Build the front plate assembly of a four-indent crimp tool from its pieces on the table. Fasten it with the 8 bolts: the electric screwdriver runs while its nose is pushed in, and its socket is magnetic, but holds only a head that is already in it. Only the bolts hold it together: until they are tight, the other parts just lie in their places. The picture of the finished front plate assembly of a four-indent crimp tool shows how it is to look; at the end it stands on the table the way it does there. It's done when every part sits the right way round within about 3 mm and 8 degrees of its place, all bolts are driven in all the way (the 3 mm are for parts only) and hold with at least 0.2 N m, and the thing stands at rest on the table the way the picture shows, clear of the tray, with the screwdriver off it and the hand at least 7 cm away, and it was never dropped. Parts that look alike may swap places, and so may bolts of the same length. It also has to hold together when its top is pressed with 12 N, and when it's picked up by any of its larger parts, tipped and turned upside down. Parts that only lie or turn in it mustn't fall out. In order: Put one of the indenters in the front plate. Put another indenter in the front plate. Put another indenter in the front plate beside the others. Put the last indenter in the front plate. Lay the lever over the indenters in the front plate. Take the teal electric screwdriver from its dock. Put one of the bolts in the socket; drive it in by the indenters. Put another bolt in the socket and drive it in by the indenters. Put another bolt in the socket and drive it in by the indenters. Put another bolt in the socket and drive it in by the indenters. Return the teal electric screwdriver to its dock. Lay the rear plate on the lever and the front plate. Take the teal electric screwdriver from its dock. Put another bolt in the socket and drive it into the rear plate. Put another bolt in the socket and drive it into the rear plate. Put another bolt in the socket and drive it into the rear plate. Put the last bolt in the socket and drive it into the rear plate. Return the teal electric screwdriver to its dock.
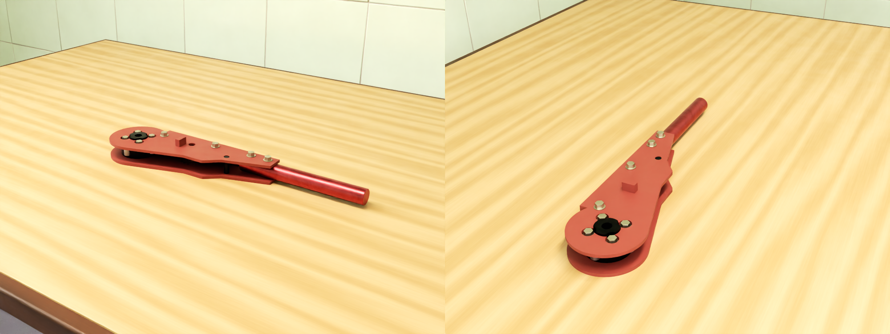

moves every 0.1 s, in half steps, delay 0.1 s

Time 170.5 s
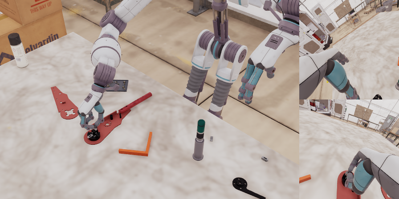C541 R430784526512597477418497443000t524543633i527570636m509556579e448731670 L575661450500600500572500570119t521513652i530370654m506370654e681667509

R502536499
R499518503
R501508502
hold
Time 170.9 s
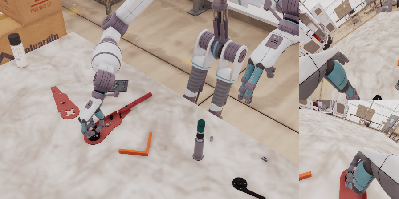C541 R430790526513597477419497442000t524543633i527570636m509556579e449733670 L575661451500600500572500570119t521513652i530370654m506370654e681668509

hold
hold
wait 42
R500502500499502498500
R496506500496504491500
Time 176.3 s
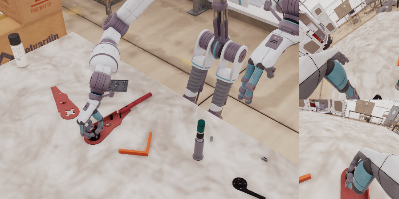C541 R429793526522594473417503445000t524543634i527570636m509556579e450734671 L575661451500600500572500570119t521513652i530370654m506370654e681668509

hold
R500506500
Rt501506498e497496499
R500508500
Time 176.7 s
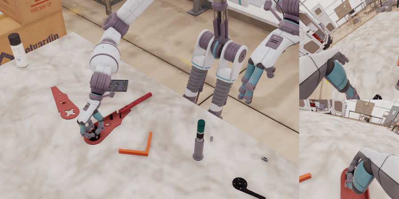C541 R430793526522594473417503445000t524543634i527569635m509556579e450734671 L575661451500600500572500570119t521514652i530370654m506370654e681668509

R499506498
R501506497t502506497
R499504498
R499506498
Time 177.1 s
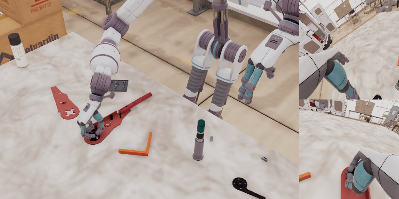C541 R430794526522594474417503445000t524543634i527569635m509556579e450734670 L575661451500600500572500570119t521513652i530370654m506370654e681668509

R499506498
hold
R500506500
R499502498
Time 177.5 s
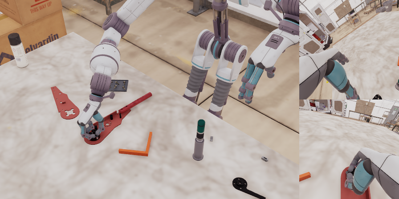C541 R430795526522594473417503445000t524543633i527569635m509556579e450734670 L575661451500600500572500570119t521513652i530370654m506370654e681668509

Rt501506498
hold
hold
hold
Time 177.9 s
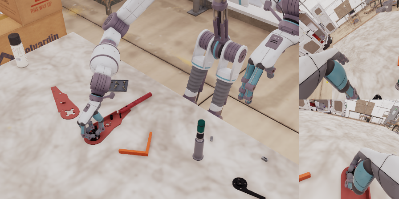C541 R430795526522594473417503445000t524543633i527569635m509556579e450734670 L575661451500600500572500570119t521513652i530370654m506370654e681668509

hold
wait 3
R502502499
R503502497
hold
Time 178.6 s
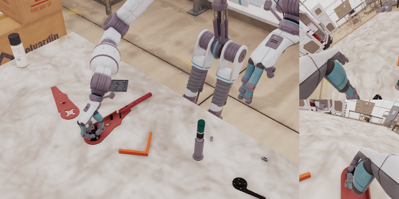C541 R430794526522594473417503445000t524543633i527569635m509556579e450734670 L575661451500600500572500570119t521513652i530370654m506370654e681668509

Rt501504499i501496498
Rt500501500i500499500
Rt500499500i500501500
hold
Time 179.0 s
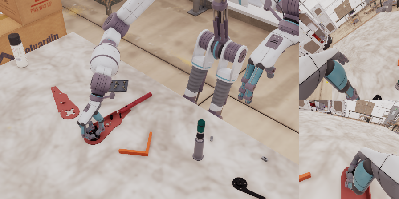C541 R430794526522594473417503445000t524543633i527569636m509556579e450734670 L575661451500600500572500570119t521513652i530370654m506370654e681668509

Rt500498500i500502500
Rt500498500
Rt500495500i499504500
Rt500492501i498510500m500499505
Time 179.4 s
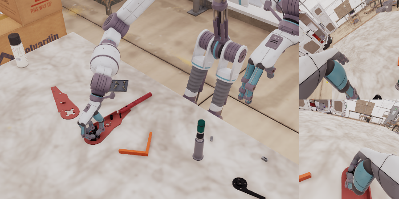C541 R430795525522594473417503445001t524542633i527571635m509556579e450734670 L575661451500600500572500570119t521513652i530370654m506370654e681668509

Rt500491501i498511500m500498509
Ri498511500m500498509
R498500501t500496501m500500508
R498492501t500503500i500500501m500501506
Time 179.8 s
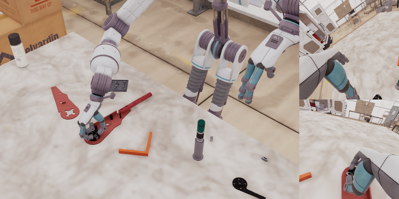C541 R430795525521594473417503445014t524533633i526582635m509553588e450734670 L575661451500600500572500570119t521514652i530370654m506370654e681668509

R499484503t500502499i500497500
R498476507t501504498i501495499m500500499
R497476514t501505498i501494498m500499496
R497480516
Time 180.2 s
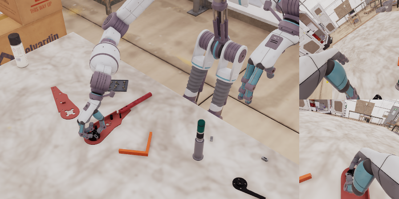C541 R429791527521594473417503445011t525536632i526579634m509554591e449733672 L575661451500600500572500570119t521513652i530370654m506370654e681668509

R499488513m500500496
Rt500502500i500498500m500500496
Rt499502500i500498500m500500496
R500500500t499498502i499504502m500500507
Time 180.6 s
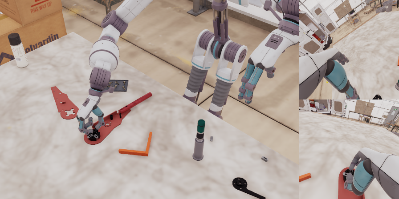C541 R429789529521594473417503445005t525540631i527575633m509554586e448732674 L575661451500600500572500570119t521514652i530370654m506370654e681668509

hold
hold
hold
hold
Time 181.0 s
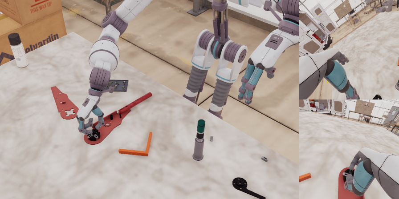C541 R429789529521594473417503445008t524538633i526579635m509554593e448732674 L575661451500600500572500570119t521514652i530370654m506370654e681668509

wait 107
R500496500
R499484498
R506468498500498500500t500499500
R522456496501492502500
R545458496501482504500t500498500i500501500
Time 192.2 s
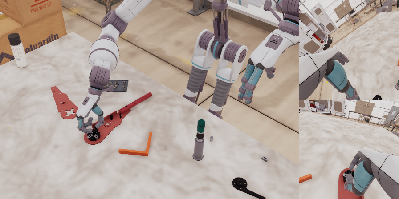C541 R430785529522594474417503444009t524538633i526579635m509554593e447731674 L575661451500600500572500570119t521513652i530370654m506370654e681668509

R575474495502472506500t500497500i500502500e488486502
R595492496504464505500t500498500
R603502495505460507500t500497500i499503500
R603504495505458507500
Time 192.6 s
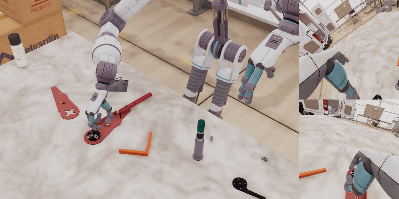C541 R446780528522595480430501428012t524535633i526581635m509554593e446729674 L575661451500600500572500570119t521513652i530370654m506370654e681667509

R605504494502458506500t500496500i499504500
R606500492502460506500t500498500i500502500e497494480
R606502492502460506500t500496500i499504500
R606500492504460505500t500498500i500502500
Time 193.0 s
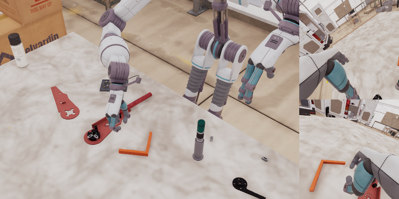C541 R467781528521597488454499411017t524532633i525585635m509554593e446728670 L575661451500600500572500570119t521513652i530370654m506370654e681667509

R606504492504460505500t500496500i499504500
R605500490502460506500t500498500i500502500
R604502493502460506500t501497500i500503499
R603502495502460506500e501492457
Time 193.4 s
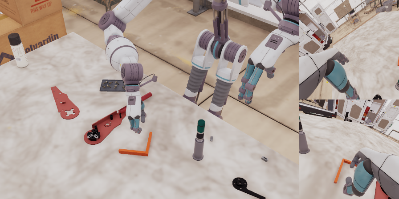C541 R489781526519598496480499402023t524528633i525588636m509554593e447729663 L575661451500600500572500570119t521513652i530370654m506370654e681667509

R603500495500460506500t500498500i500502500
R604498493498460507500
R607500494498460505500
R607500496498460505500t500499500
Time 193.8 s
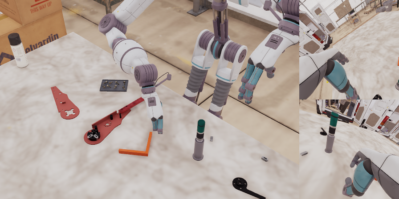C541 R510782526514599500509499400026t524526633i525590635m509554593e449728653 L575661451500600500572500570119t521513652i530370654m506370654e681667509

R607502496498460505500
R607502496496460506500e518496440
R607500494496460506500
R606500496496460506500
